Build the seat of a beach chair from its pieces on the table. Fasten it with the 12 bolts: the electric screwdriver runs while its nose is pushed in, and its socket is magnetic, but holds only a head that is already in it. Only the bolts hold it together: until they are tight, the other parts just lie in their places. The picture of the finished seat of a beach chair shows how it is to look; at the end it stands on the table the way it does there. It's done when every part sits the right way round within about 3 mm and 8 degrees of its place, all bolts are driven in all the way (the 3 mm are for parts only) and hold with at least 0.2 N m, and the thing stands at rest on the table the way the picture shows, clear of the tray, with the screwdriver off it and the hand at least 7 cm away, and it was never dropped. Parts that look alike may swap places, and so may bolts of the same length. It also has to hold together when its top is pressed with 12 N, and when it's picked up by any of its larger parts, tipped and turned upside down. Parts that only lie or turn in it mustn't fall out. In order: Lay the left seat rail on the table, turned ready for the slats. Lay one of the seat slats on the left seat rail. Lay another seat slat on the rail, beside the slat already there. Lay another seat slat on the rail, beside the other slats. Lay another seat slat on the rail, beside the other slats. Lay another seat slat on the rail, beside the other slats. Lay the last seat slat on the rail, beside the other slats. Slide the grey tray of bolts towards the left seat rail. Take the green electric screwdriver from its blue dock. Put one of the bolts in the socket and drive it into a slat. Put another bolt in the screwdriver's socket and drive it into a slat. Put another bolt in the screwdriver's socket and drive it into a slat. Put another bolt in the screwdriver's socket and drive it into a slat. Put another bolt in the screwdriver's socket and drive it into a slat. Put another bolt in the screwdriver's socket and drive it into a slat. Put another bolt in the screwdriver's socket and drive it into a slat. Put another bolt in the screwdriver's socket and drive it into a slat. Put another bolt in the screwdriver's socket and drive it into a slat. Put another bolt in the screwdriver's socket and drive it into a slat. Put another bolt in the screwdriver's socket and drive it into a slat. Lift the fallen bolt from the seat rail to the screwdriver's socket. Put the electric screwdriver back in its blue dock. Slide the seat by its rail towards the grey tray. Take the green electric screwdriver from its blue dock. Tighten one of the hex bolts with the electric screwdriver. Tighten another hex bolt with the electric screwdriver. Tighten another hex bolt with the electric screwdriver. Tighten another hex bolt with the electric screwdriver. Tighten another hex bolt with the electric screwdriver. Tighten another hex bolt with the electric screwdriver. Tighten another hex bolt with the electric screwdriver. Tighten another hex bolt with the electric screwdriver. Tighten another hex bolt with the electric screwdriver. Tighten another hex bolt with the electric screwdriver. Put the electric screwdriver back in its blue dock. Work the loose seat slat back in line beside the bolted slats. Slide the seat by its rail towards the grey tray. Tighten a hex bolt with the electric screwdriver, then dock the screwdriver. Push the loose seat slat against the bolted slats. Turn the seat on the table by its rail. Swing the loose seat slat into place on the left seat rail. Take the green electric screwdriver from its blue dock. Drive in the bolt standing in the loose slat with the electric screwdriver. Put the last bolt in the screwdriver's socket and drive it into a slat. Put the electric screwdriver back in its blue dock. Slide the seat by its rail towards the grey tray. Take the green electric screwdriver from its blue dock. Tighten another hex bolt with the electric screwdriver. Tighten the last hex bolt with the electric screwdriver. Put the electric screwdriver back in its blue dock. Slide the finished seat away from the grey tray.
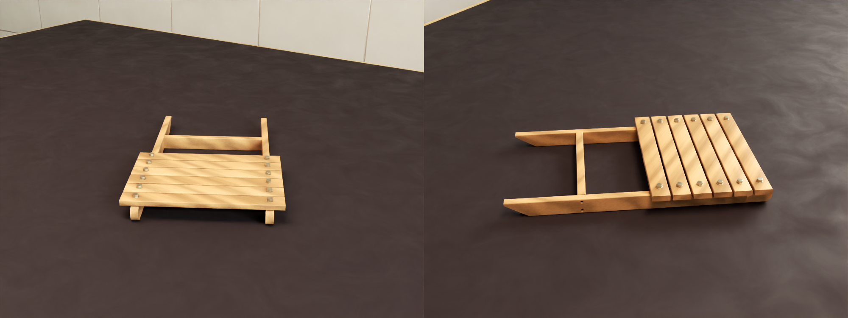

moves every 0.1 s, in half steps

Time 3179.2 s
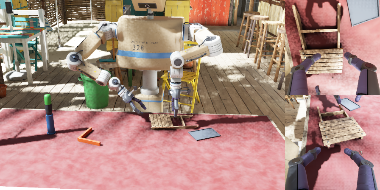C522 R500695667574565481476499403060t500461646i500538647e399626692 L548685642500600499507499400060t500538646i500462647e596591646

R422458492493492508500i500502500 L559438498
R433466488488484519500t500498500i500502500 L557450499
R436472489481472534500 L549468501
R429466485476460546500t500498500i500502500 L534474499
R425464483474450552500 L519484501
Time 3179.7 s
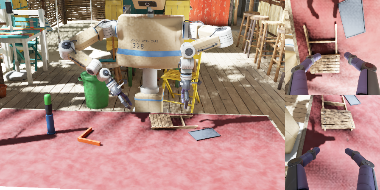C522 R480686664561578484497482402064t500459646i500540647e390608692 L561673641500600499507499400060t500538646i500462647e608581650

R428466484477446552500t500498500i500503500 L507492500502500499500
R430468483481442555500e531418443
R431470484485440555500 Le496494500
R430470483492440553500
R428468484495438551500e551428457 L500496504
